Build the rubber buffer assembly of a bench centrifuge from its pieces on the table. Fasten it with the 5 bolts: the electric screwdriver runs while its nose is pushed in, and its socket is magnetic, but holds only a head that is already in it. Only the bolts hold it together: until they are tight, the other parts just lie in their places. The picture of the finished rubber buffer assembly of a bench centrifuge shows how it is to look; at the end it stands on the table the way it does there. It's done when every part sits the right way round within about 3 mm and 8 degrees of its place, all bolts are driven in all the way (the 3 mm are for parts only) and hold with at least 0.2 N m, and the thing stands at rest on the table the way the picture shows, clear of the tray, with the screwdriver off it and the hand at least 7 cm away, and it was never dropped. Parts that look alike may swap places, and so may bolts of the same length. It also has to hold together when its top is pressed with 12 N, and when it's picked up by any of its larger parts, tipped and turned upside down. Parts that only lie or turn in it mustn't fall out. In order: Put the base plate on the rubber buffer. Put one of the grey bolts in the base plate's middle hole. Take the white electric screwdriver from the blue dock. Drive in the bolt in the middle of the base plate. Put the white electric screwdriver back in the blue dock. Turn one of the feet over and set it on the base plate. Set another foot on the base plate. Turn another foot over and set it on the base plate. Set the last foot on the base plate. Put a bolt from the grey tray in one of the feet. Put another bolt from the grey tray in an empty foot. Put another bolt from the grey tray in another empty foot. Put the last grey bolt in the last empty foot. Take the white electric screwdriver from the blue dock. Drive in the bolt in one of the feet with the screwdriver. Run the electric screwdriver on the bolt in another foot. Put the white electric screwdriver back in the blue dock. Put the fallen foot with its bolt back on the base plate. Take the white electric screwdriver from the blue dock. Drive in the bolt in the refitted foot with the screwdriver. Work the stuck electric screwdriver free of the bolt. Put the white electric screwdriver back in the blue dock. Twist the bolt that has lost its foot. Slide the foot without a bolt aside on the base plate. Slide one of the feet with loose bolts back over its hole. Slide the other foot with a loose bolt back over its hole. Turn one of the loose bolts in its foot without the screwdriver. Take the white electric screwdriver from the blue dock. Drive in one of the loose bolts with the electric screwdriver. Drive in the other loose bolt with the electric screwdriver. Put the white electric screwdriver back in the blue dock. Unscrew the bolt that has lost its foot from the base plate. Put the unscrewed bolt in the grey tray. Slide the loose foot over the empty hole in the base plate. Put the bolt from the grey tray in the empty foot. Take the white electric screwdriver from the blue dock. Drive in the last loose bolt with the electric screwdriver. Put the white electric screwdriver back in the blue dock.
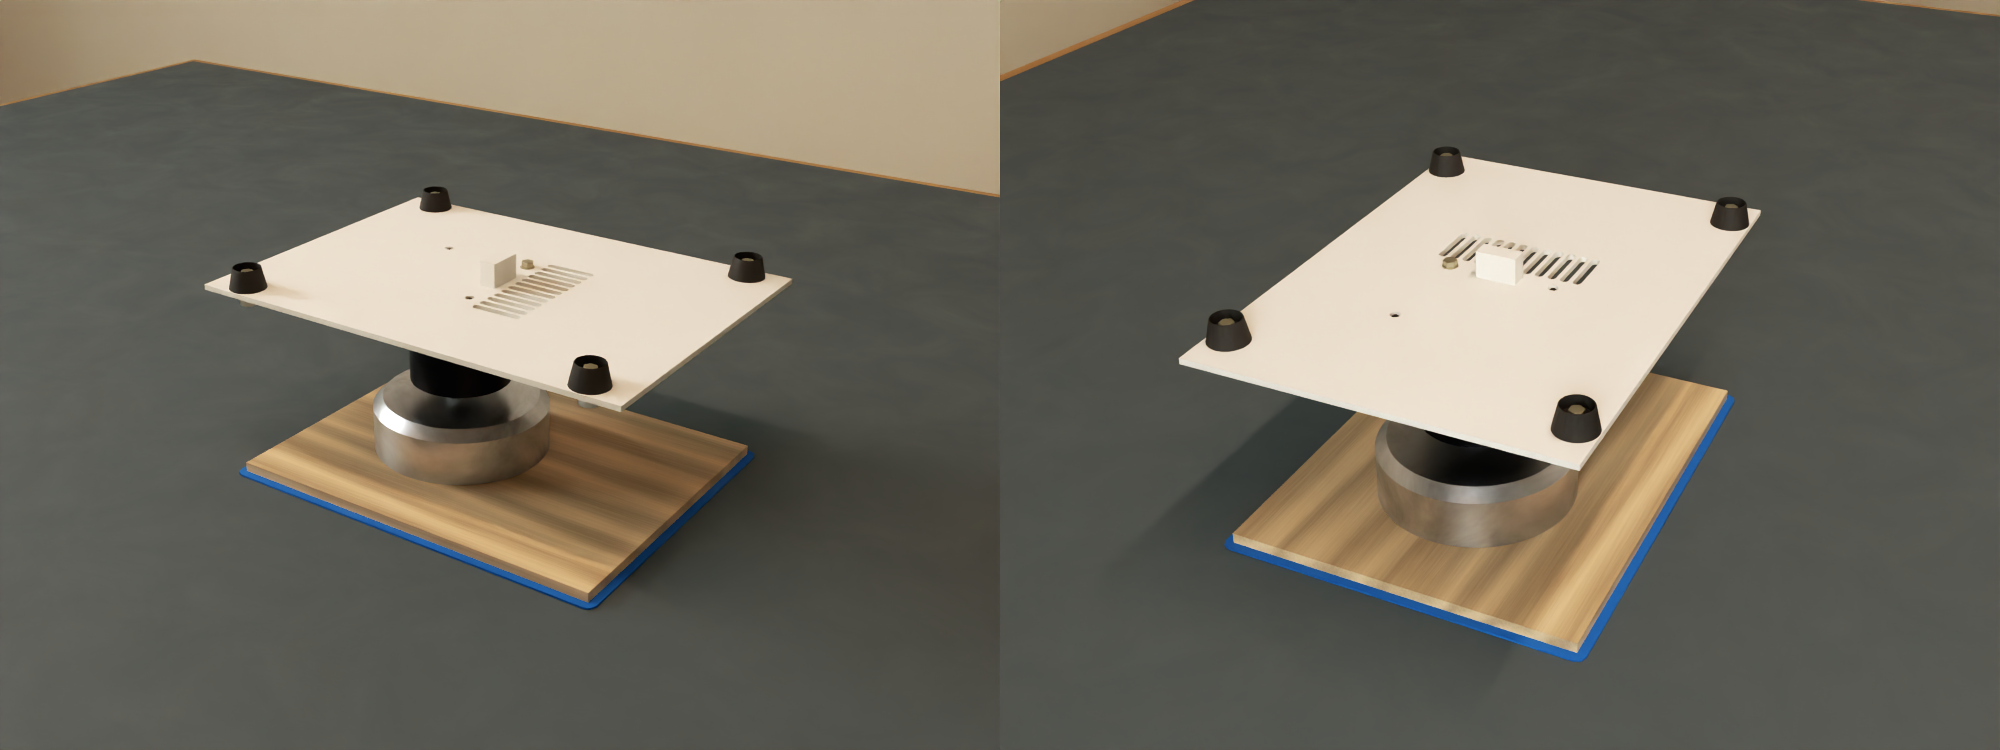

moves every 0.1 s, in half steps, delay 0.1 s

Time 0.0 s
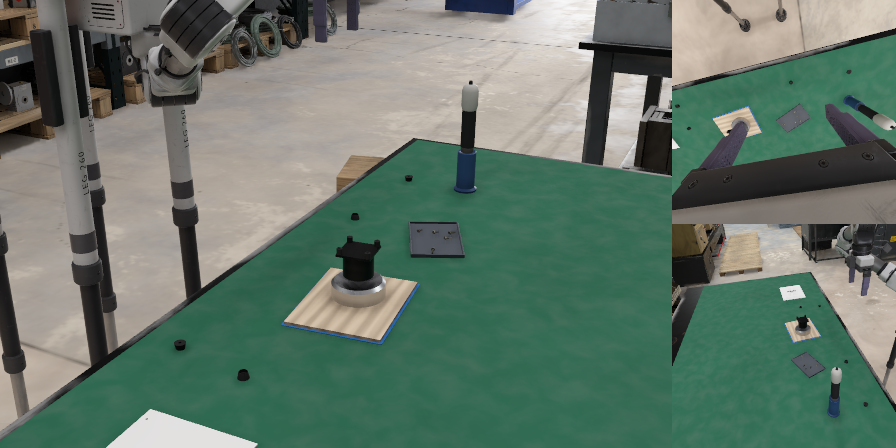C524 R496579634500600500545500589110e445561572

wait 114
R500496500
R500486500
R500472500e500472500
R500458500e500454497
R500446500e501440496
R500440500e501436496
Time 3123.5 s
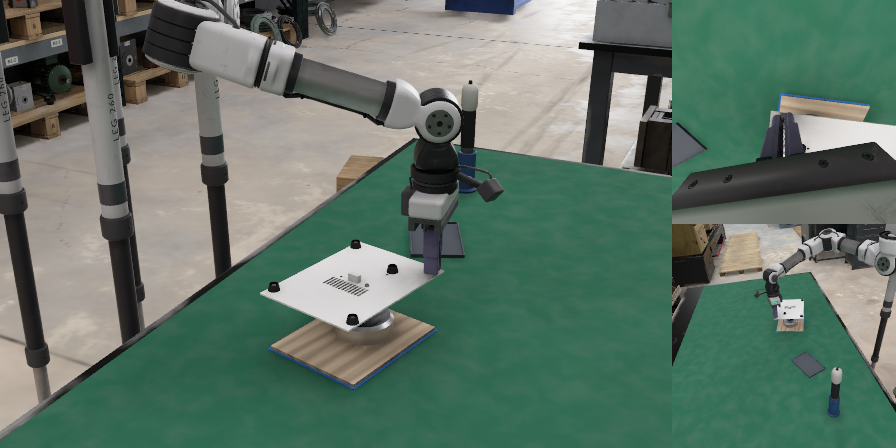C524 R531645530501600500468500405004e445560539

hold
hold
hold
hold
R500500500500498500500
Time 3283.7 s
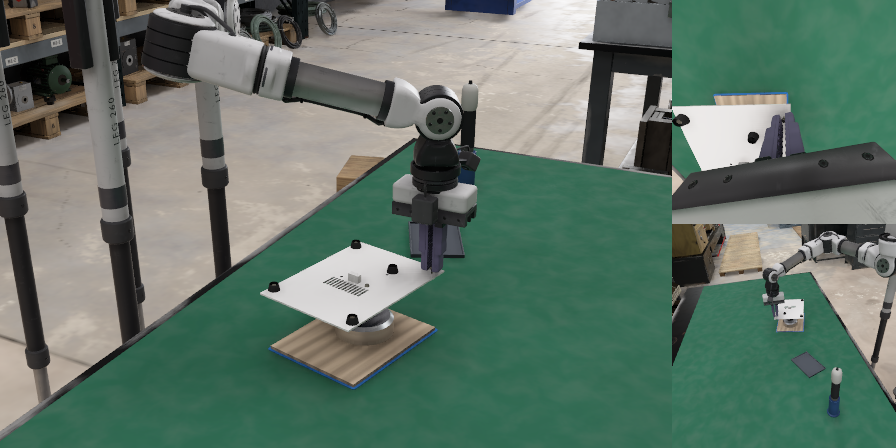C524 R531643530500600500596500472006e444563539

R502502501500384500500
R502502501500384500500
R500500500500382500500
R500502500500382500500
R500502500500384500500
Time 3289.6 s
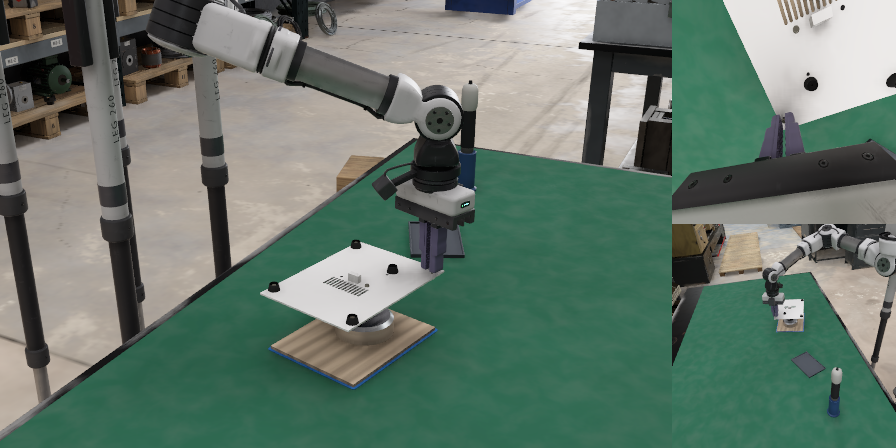C524 R531643530500600500420501560006e446555540

R500500500500382500500
R500502500498384499500
R500502500498384499500
R499502502500384500500
R500502500499382502500
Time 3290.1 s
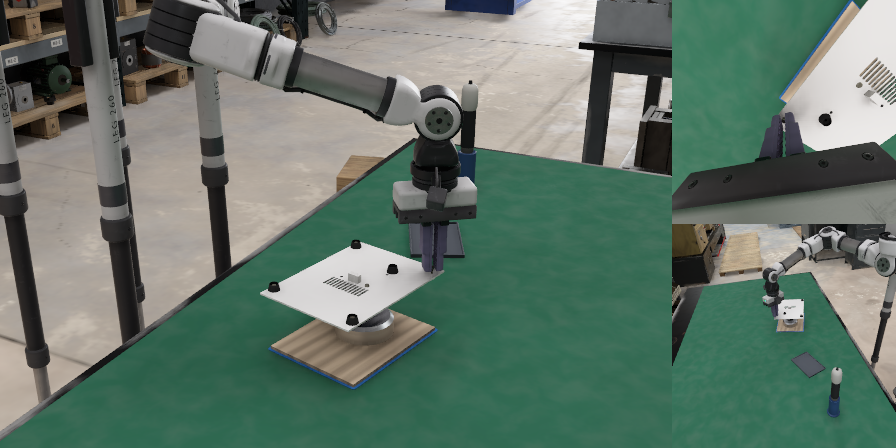C524 R531643530501600500407501464006e445558540

R500502500499382502500
R500502500500384500500
R498502499500384500500
R498502499500384500500
R498502499499384502500
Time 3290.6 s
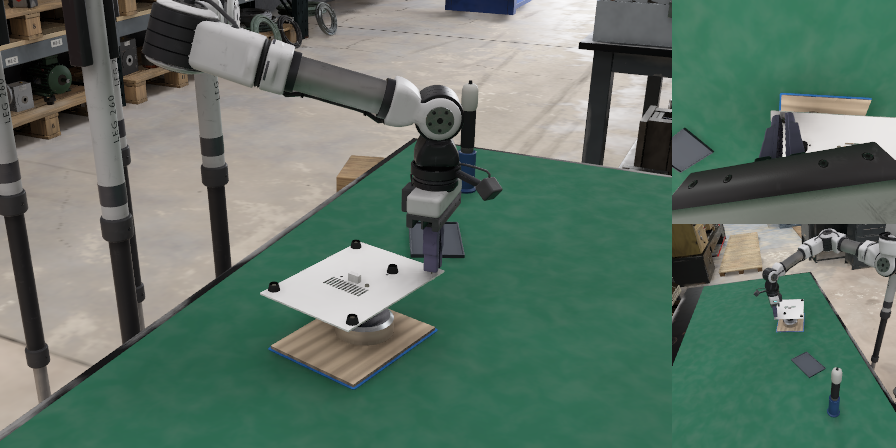C524 R532643530501600501480501402006e444561539

R498502499499384502500
R498502499497382500500
R498500499498382499500
R498502499499384502500
R498502499499384502500e498514499
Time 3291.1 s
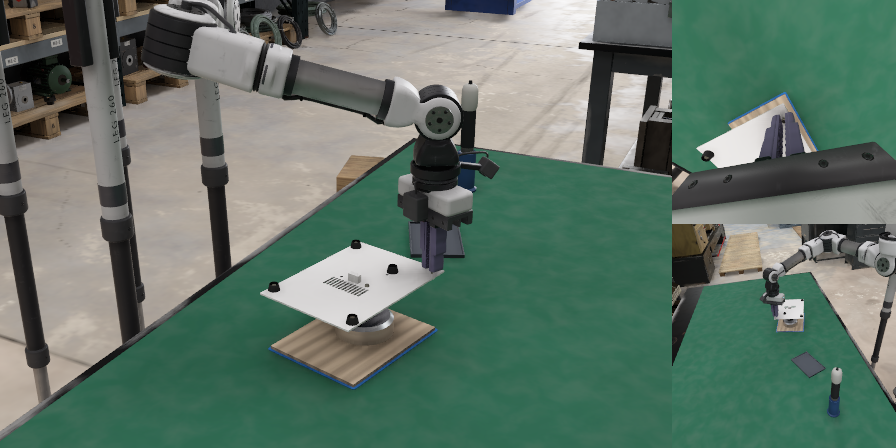C524 R532643530501600500572500431006e444563539

R498502499499384502500
R498500499500382500500
R498500499499382502500
R500500500497384500500
R500500500497384500500
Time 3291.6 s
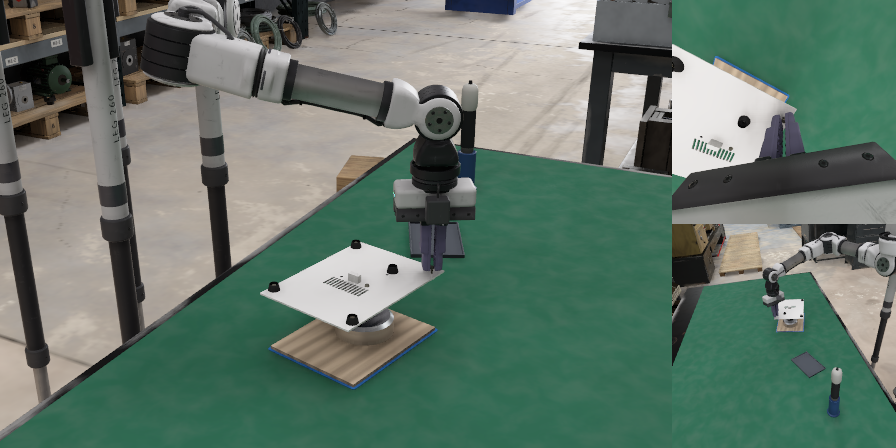C524 R531643530500600500597500525006e443565539

R500500500500384500500
R501500498500386500500
R501500498500420500500
R501500498500462500500
hold
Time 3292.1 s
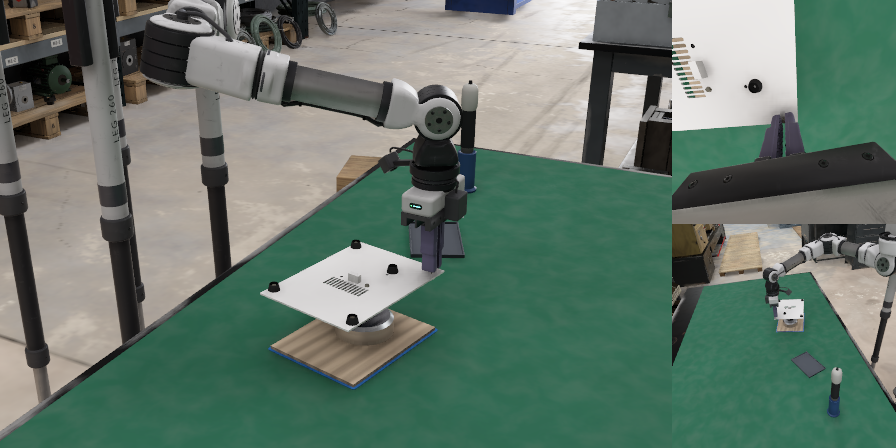C524 R531643530500600500546500589006e443565539

hold
hold
hold
hold
hold
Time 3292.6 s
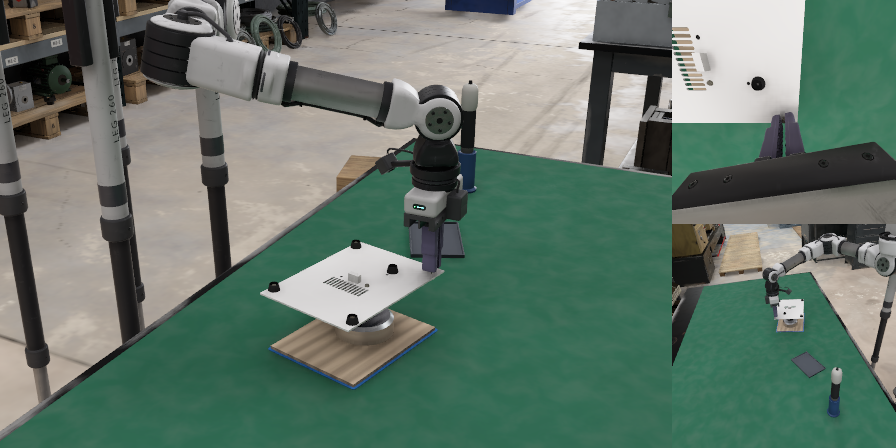C524 R531643530500600500544500590006e443565539

hold
R500502500498500499514
R500502500498500499506
hold
hold
R500500500500502500500
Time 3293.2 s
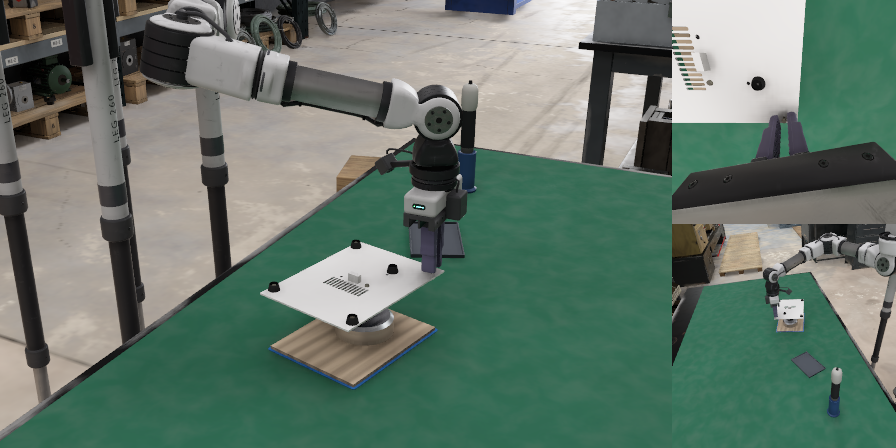C524 R531644530501600499544500590019e443565539

R500500500500532500500
R500500500500576500500
R502500501500606500500
R503500500501616498500
R500500500501616498500
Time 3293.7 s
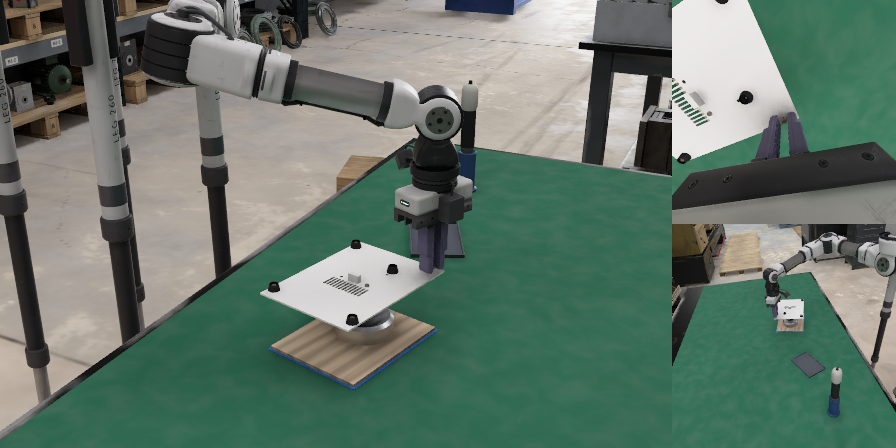C524 R532644530500600499588500547012e443564539

R500500500501618498500
R500498500502618501500
R502498501503616500500
R500500500501616498500e500500500
R500500500500616500500
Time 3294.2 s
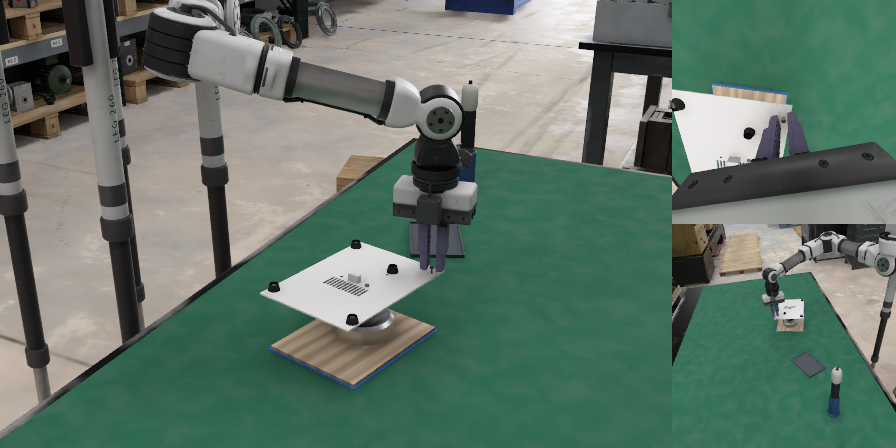C524 R532643530500600500587500450012e444563539

R500500500500618500500
R500500500500616500500
R500500500501616498500
R501500498501616498500
R501500498500618500500
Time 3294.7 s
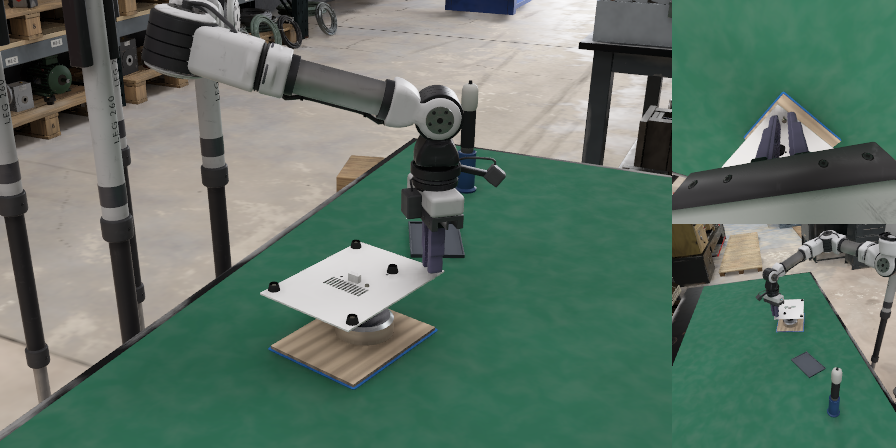C524 R532643530501600500504500400012e444561539

R501500498500618500500
R500500500500616500500
R498500499501616498500
R499500502501616498500
R500500500501618498500e502496501
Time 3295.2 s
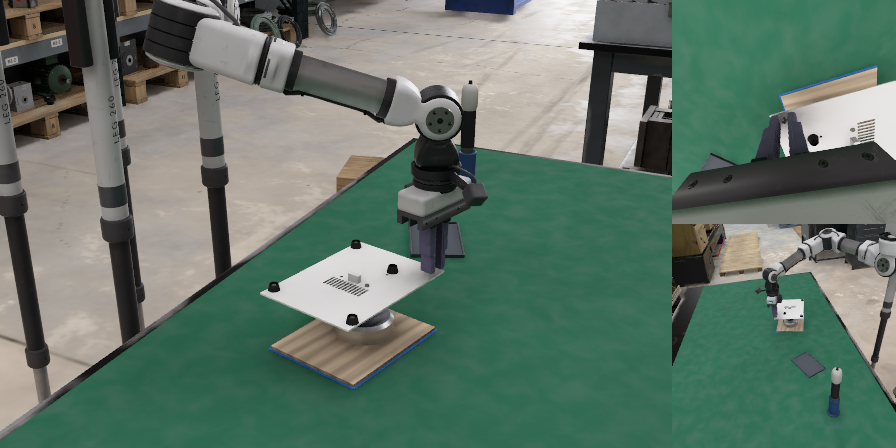C524 R531643530501600500418501443012e445559540

R502500501502616501500
R502500501502616501500
R500498500500616500500
R497500500500618500500
R499500502501618498500
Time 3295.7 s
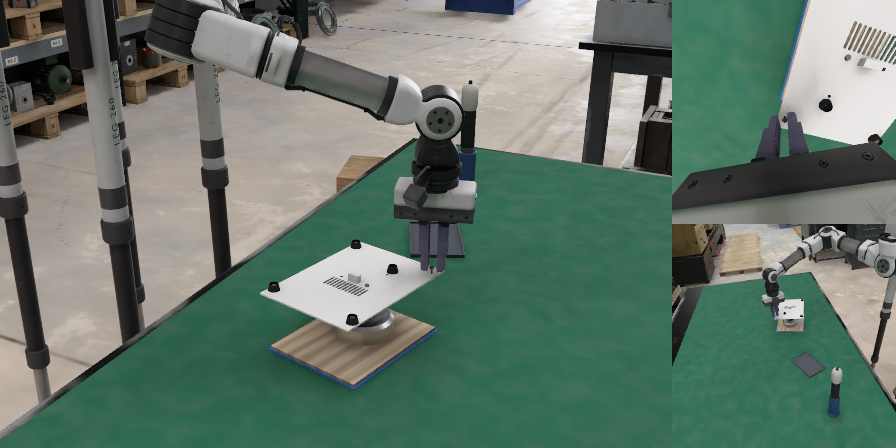C524 R531643530501600499408501539012e446556540

R500500503501616498500
R502500501500584500500
R500500500500540500488
R500500500500510500500
hold
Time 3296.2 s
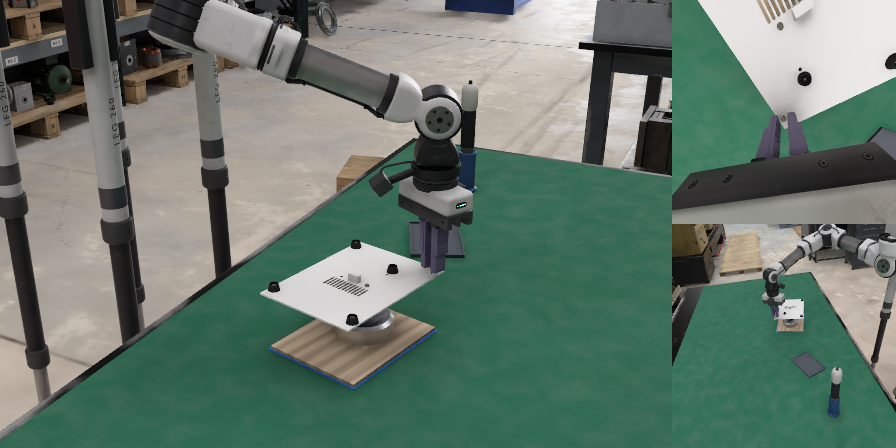C524 R531643530501600499445501583007e447553541

hold
R500500500500498500500
R500500500500468500500
R500500500500424500500
R500500500500394500500
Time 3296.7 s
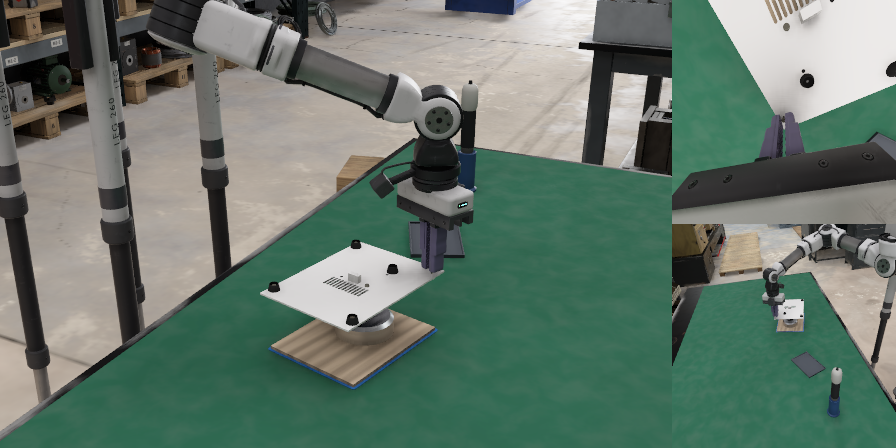C524 R531643530501600499427501569006e446554541

R500500500500384500500
R500500500499384502500
R501500498499384502500
R501500498500384500500
R501500498500382500500
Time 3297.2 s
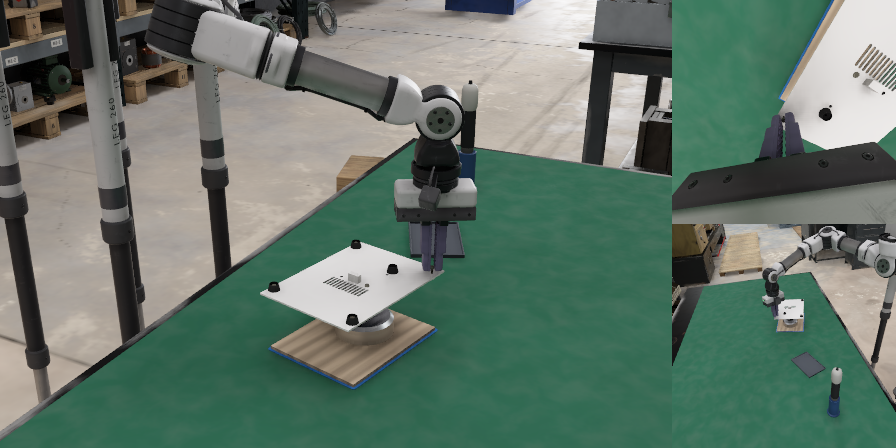C524 R531643530500600500403500476006e446558540

R501500498498382499500
R501500498498384499500
R500500500500384497500
R500500500500384500500
R500500500500382500500
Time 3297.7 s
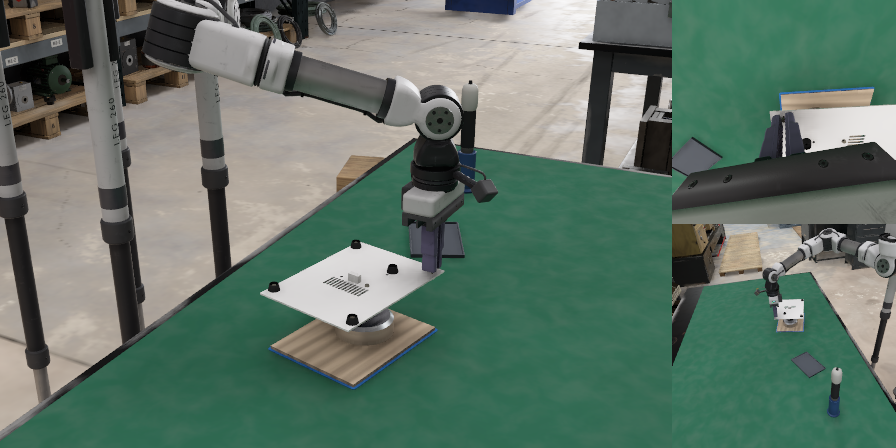C524 R531643530501600500468500405006e444560539

R500500500500382500500
R500500500500384500500
R500500500500384500500
R500500500500384500500
R500500500500382500500
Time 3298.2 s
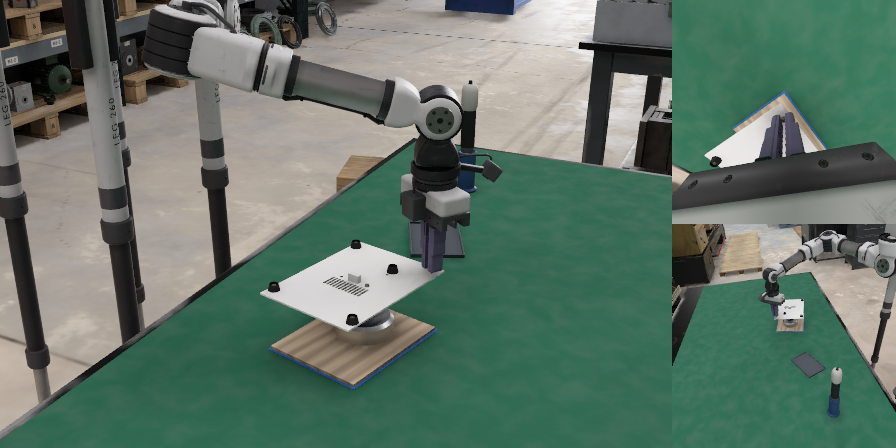C524 R531643530500600500563500423006e444563539

R500500500500382500500
R502498501500384500500
R500498500500384500500
R500498500497384500500
R500500500498382499500
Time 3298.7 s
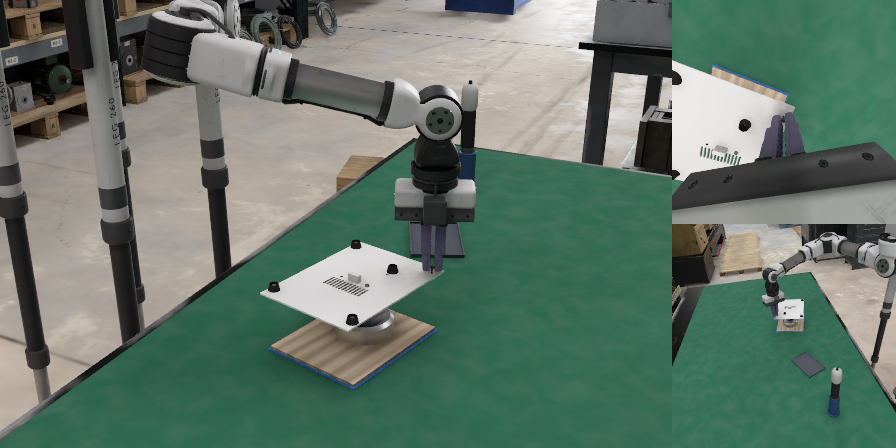C524 R532643530500600500599500512006e443564539

R500500500500384500500
R500500500500384500500
R500500500499384502500
R500500500499414502500
R498500499499458502500
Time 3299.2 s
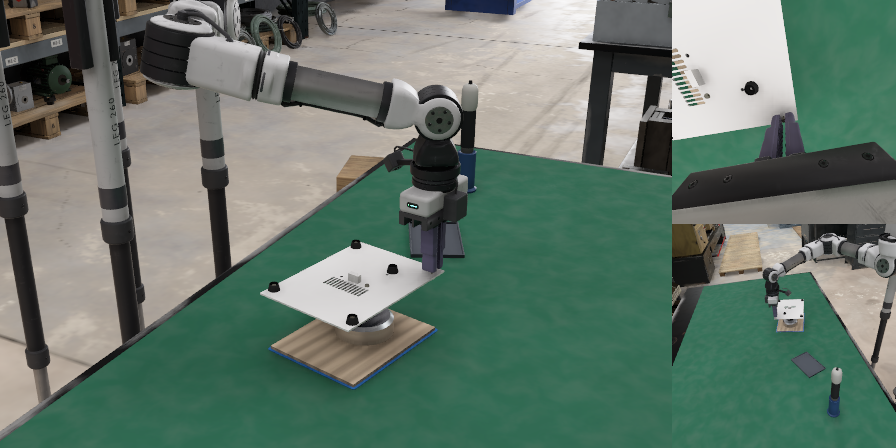C524 R531643530500600500548500588006e443566539

hold
hold
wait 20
R500498500
hold
R500496500
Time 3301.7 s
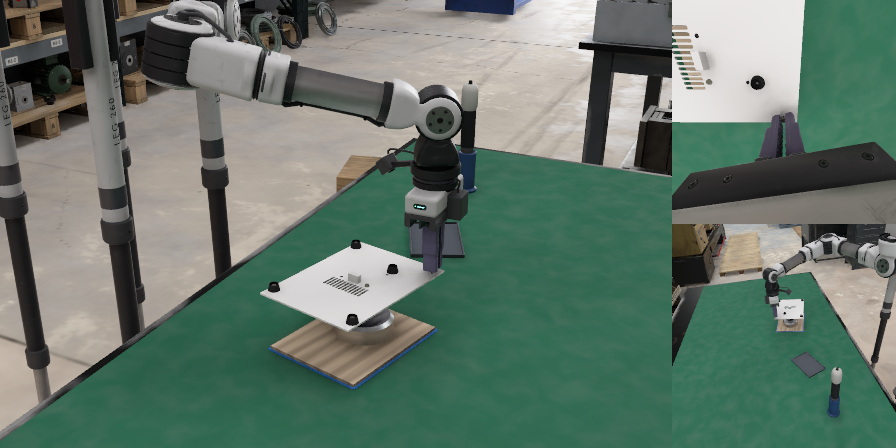C524 R531643530500600499544500590006e443565539

hold
hold
hold
hold
hold
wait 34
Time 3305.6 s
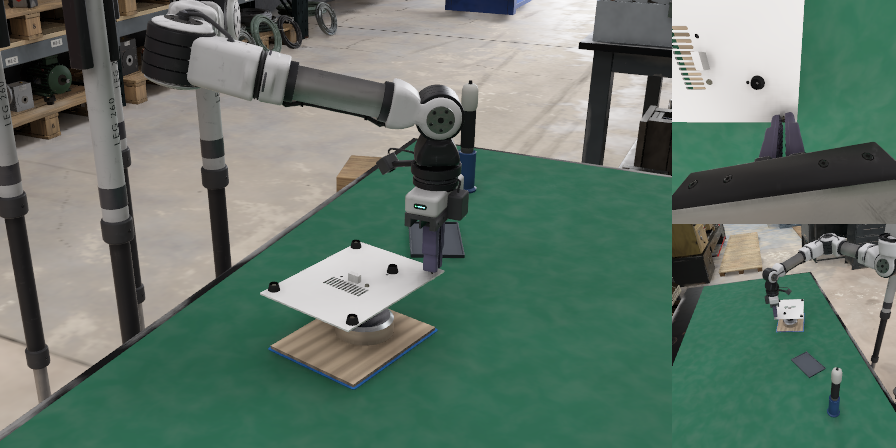C524 R531643530500600499544500590006e443565539

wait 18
R500498500
R501500498
hold
hold
hold
hold
hold
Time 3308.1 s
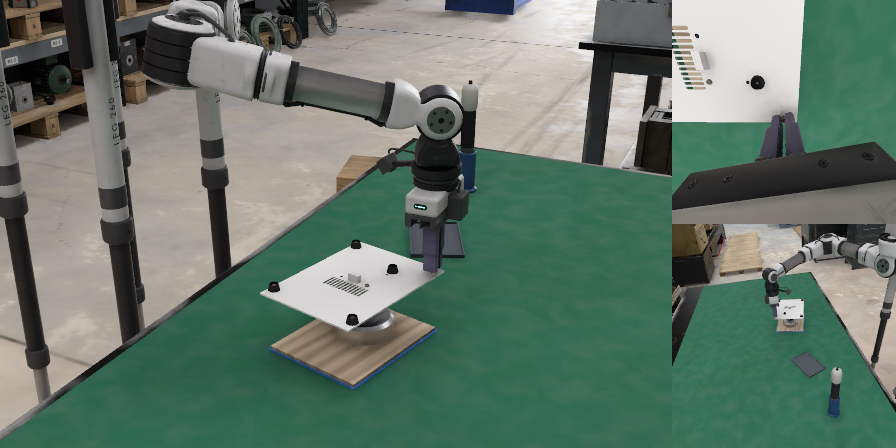C524 R531643530500600500544500590006e443566539

hold
hold
R500500500498500499515
R500500500498500499506
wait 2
R498500499500510500500
R498500499503550500500
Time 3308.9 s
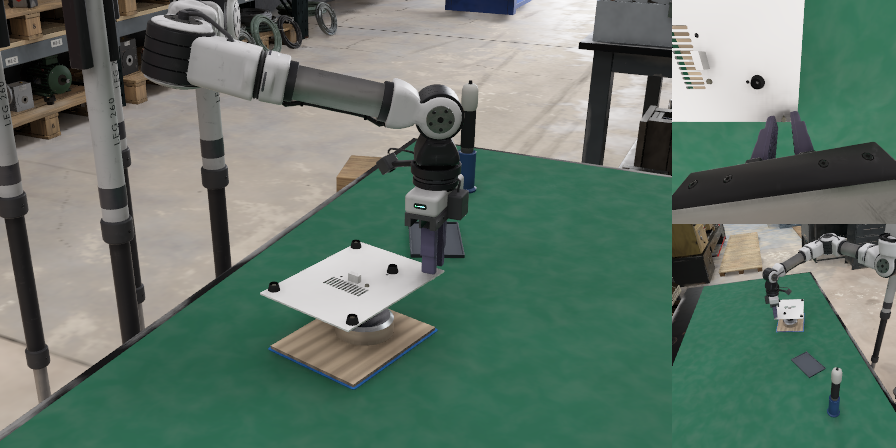C524 R532643530501600499545501590012e443565539

R498500499503590500500
R500502500500612500500
R502500501500616500500
R502500501500616500500
R500500500501616498500e498502499
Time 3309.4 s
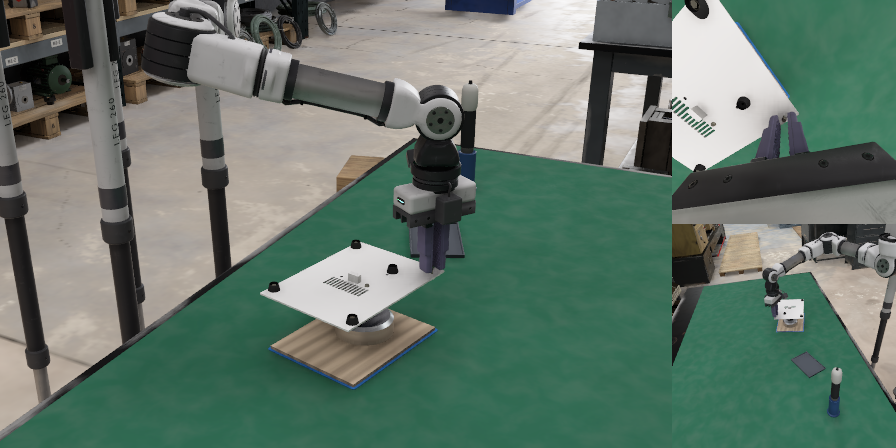C524 R532643530500600500595500530012e444564539

R500502500501616498500
R500502500501618498500
R499504502500618500500
R502500501500616500500
R500498500500616500500
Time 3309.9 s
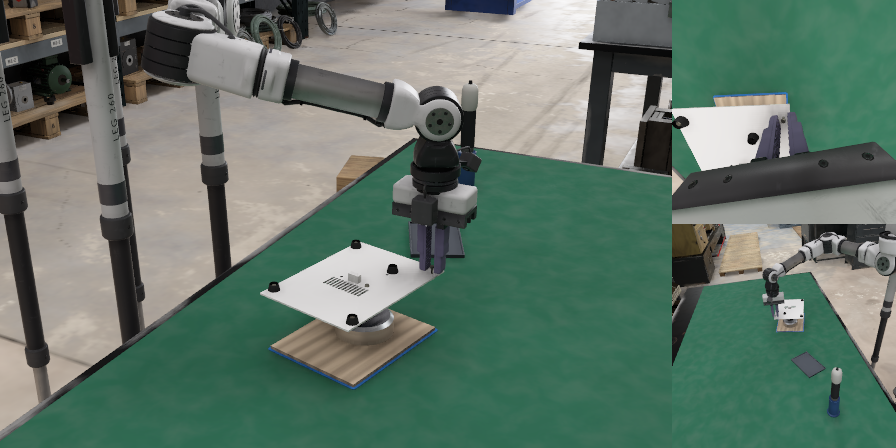C524 R532644530500600500576500435012e444563539

R500498500501616498500
R500498500501618498500
R500500500501618498500
R500500500500616500500
R499500502502616501500
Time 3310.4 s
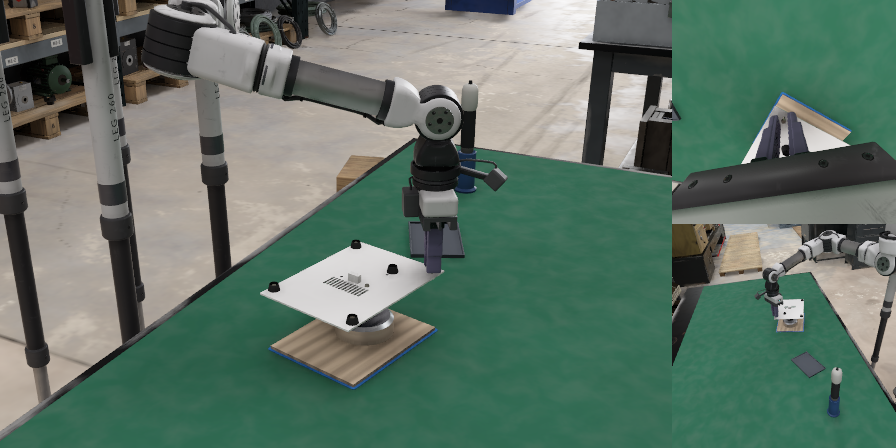C524 R532643530501600500486500401012e444561539

R500500503502616501500
R500500500501618498500
R500500500500616500500
R498500499500616500500
R500500500500616500500
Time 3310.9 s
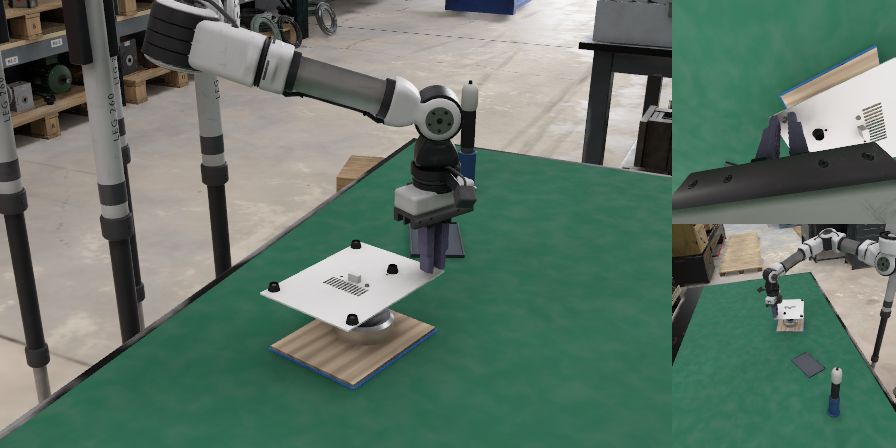C524 R531644530501600500409501459012e445559539

R500500500501618498500
R500500500501618498500
R500500500500616500500
R500500500502616501500
R500498500502606501500
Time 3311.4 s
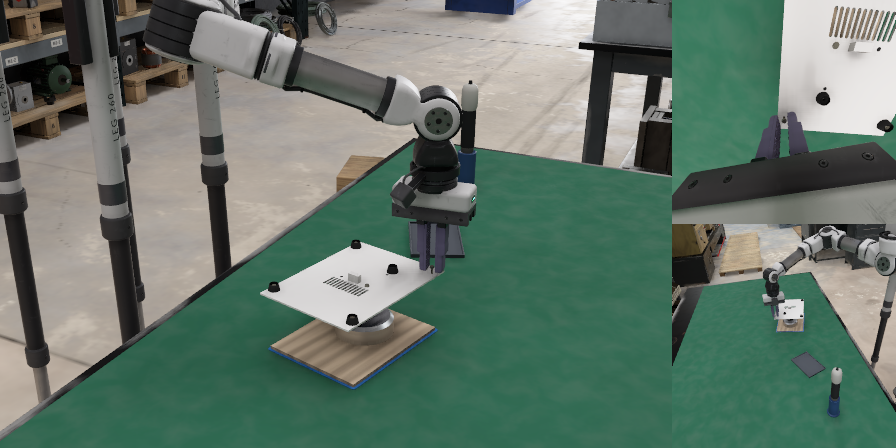C524 R531644530501600499416501555012e446556540

R500500500500568500500
R500500500500528500488
hold
hold
hold
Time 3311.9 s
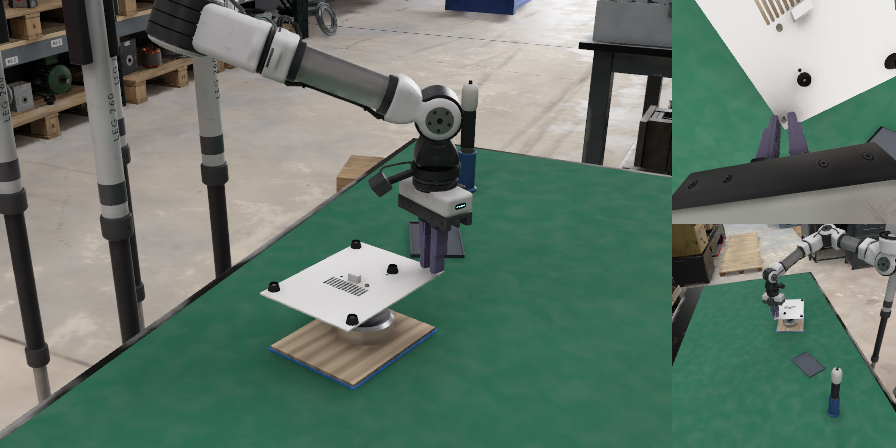C524 R531643530501600500445501584012e446554540

hold
hold
R500500500500490500500
R500500500500450500500
R500500500498410499500
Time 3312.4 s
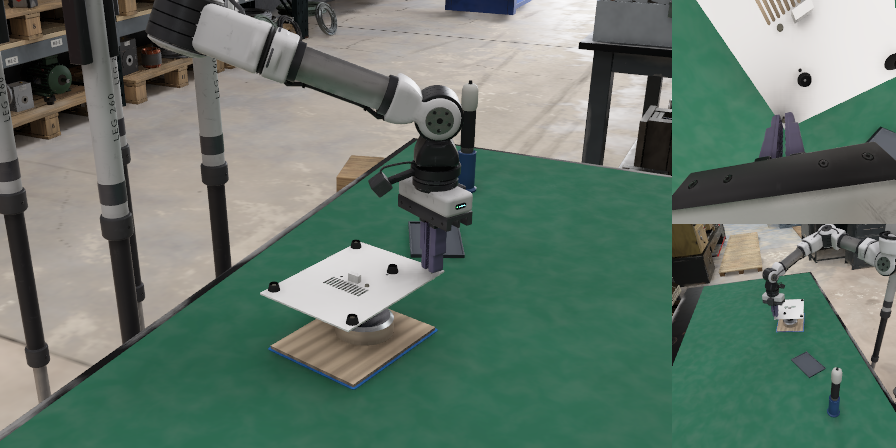C524 R531643530501600500441501581006e446555540

R500500500498388499500
R500500500500384500500
R501500498499384502500
R501502498500384500500
R501502498498384499500e494518498
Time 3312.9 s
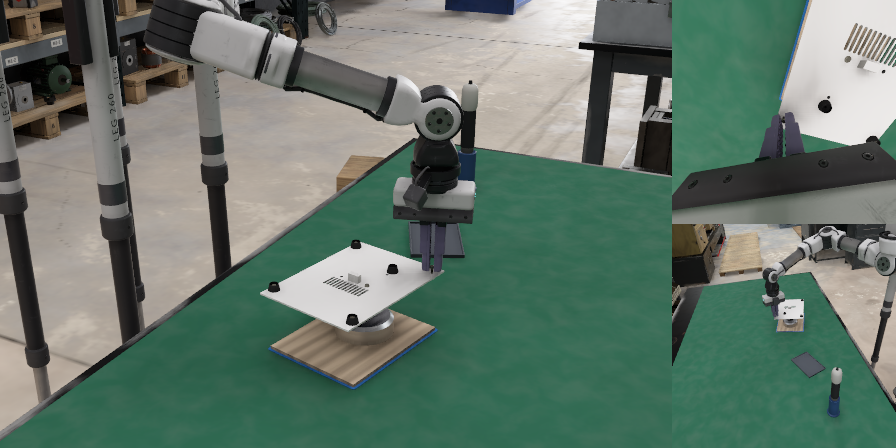C524 R531643530501600500400501498006e445558540

R501500498498382499500
R501502498498382499500
R501502498500384500500
R501500498500384500500
R500500500498384499500
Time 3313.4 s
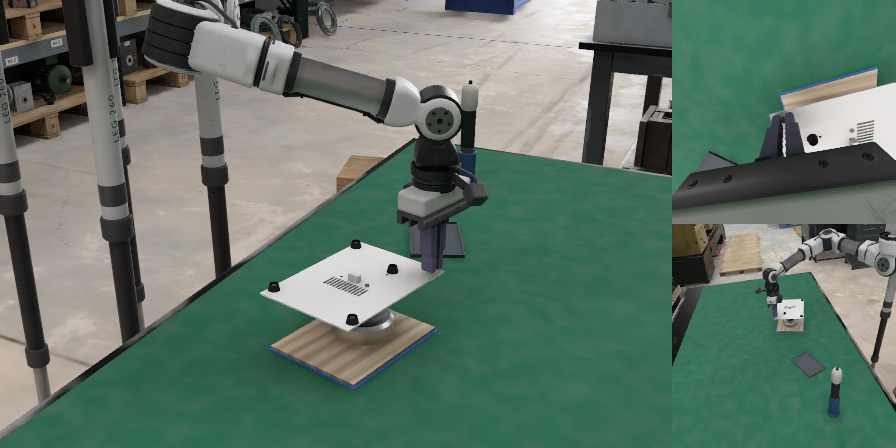C524 R531643530501600501448501414006e445561539

R500500500498382499500
R500500500498384499500
R500500500499384502500
R500500500499384502500
R500500500499382502500
